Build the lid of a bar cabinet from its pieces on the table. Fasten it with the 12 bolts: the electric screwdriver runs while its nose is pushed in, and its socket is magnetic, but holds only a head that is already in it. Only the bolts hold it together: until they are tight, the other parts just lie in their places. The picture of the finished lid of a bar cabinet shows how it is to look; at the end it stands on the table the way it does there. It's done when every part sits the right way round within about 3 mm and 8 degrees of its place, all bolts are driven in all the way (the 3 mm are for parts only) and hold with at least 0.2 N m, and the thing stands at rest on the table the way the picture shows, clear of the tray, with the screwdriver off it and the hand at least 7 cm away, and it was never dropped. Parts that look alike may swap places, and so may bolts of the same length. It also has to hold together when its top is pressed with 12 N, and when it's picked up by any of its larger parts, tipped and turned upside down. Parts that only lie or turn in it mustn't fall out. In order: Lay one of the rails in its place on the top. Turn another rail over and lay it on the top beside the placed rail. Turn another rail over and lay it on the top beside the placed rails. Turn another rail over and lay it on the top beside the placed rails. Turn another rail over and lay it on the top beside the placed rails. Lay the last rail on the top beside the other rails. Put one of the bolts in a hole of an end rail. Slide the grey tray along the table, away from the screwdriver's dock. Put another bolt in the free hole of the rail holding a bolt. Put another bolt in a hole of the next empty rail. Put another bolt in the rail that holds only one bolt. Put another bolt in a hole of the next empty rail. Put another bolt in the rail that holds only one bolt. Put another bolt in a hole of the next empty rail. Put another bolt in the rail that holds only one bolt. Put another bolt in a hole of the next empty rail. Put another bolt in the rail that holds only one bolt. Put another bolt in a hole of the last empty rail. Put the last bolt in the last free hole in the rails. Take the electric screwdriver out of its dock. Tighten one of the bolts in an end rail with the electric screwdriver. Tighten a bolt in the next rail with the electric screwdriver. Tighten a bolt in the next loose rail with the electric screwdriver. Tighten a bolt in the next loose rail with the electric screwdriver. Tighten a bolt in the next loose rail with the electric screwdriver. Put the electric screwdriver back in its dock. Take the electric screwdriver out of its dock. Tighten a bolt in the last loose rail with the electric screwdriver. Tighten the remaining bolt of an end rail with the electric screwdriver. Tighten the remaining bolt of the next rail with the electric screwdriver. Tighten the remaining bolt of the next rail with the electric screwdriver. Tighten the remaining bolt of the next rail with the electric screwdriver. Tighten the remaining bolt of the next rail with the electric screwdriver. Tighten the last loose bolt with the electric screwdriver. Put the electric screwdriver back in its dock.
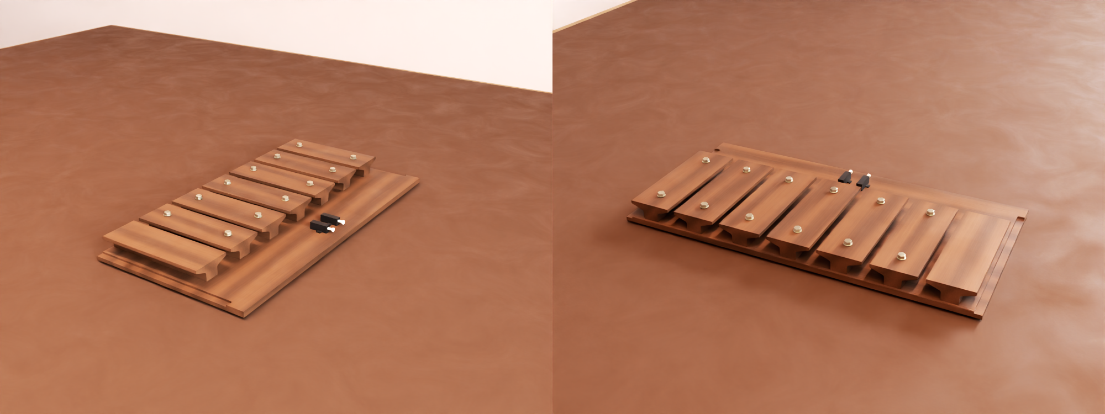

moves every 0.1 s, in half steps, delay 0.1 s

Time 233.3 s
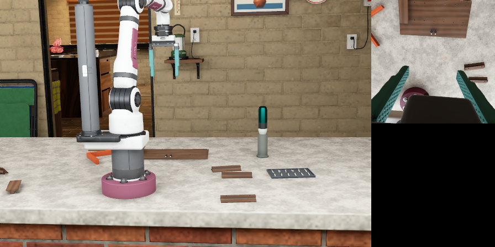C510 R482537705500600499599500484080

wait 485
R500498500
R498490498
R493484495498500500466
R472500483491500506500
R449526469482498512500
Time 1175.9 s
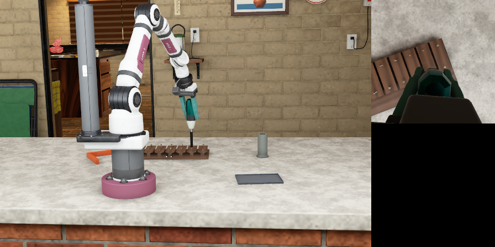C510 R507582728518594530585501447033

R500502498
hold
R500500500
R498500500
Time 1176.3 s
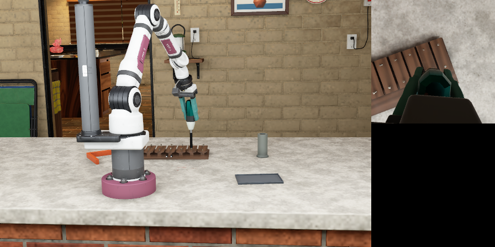C510 R506583728518594530585501447033

R498502500
hold
hold
hold
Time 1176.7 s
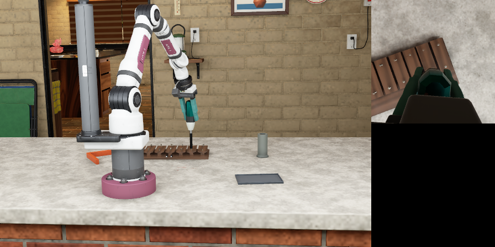C510 R506583728518594530585501447033

hold
hold
hold
hold
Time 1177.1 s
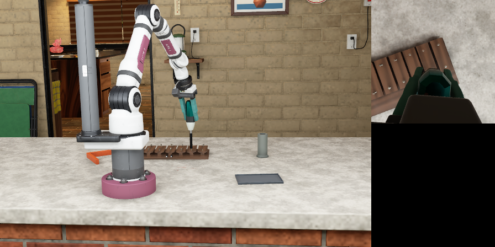C510 R506583728518594530585501447033

hold
hold
hold
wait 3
R502498500
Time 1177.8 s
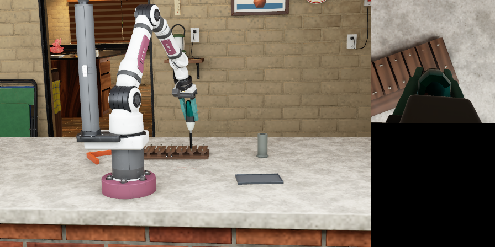C510 R506583728518594530585501447033

R502500502
hold
R500502500
R500506500
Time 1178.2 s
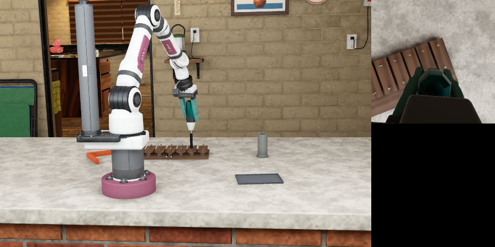C510 R507583728518594530585501447033

hold
R500506500
R500508500
hold
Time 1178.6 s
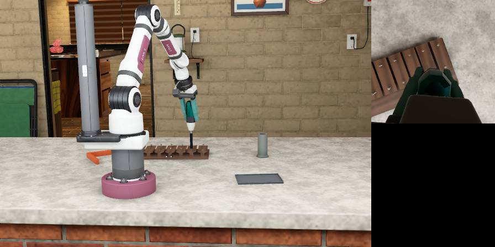C510 R507584728518594529585501447033

R500508500
hold
hold
R500508500
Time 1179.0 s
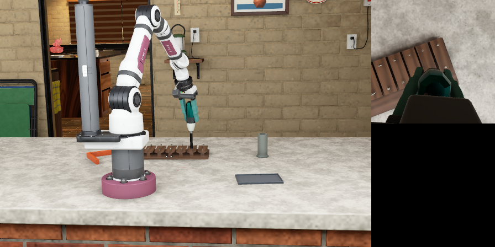C510 R507584728518594529585501447033

hold
R500508500
hold
hold
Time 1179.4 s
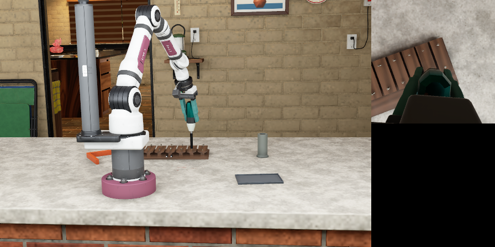C510 R507584728518594529585500447033

R498510500
hold
hold
hold
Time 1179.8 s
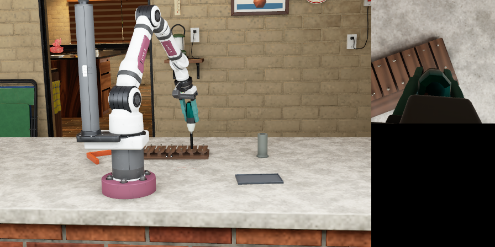C510 R507584728518594530585500447033

hold
hold
hold
hold
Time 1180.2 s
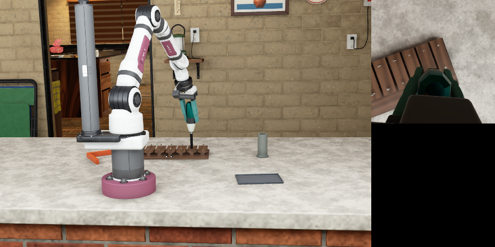C510 R507584728518594530585500447033

hold
hold
hold
hold
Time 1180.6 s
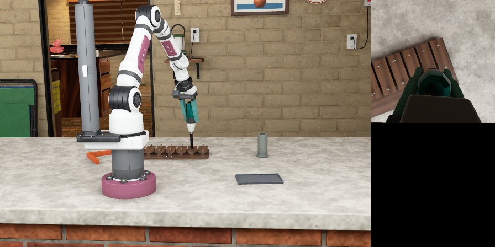C510 R507585728518594530585500447033

hold
hold
hold
hold
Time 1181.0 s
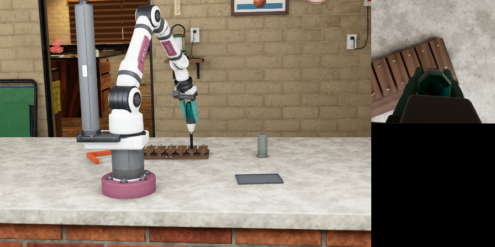C510 R507585728518594530585500447033

hold
hold
hold
hold
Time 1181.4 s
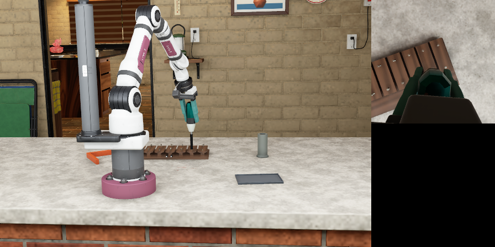C510 R507585728518594530585500447033

R500508500
hold
R498508498
R498508498500500500500
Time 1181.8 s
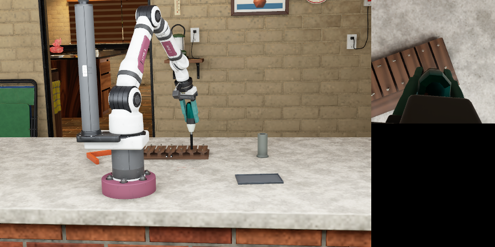C510 R507585728518594529585501447033

R498508498
R498510498498500498500
hold
hold
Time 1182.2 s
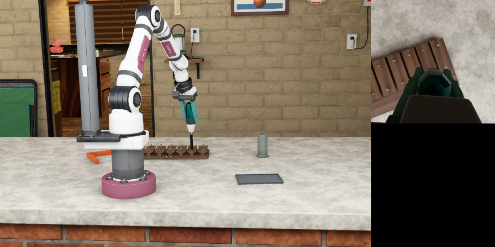C510 R506585728519594529585499447033

R500510498
R498510500
R498510500498500498500
R498510498
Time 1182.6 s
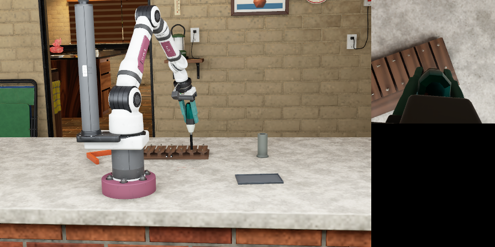C510 R506585729519594529585499447033

R498510498
R498512498500500500500
hold
R500512498
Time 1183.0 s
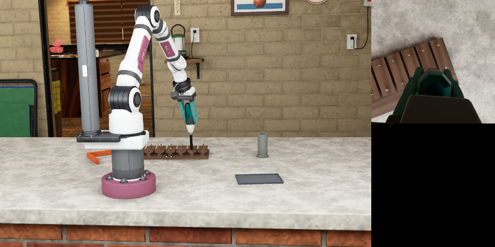C510 R506585729520594529585498447033

hold
R500514498
hold
R500514498
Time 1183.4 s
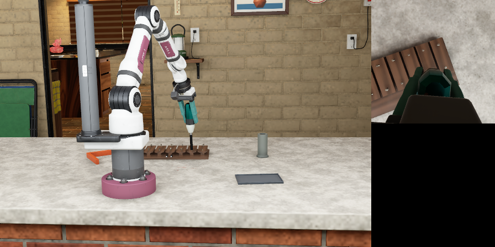C510 R506586729520593529585498447033

R500516500
hold
hold
R500516498
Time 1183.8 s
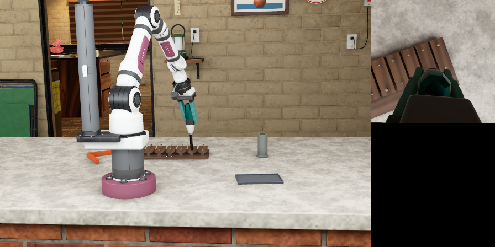C510 R506586729520594529585498447033

hold
hold
hold
hold
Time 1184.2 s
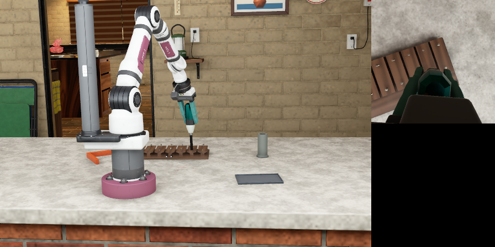C510 R506586729520594529585498448033

hold
hold
hold
hold
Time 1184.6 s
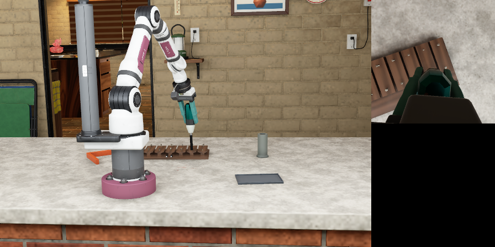C510 R506586729520594529585498447033

hold
hold
hold
hold
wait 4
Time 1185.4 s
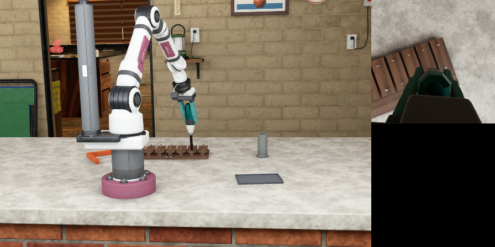C510 R506586729520594529585498447033

hold
hold
hold
hold
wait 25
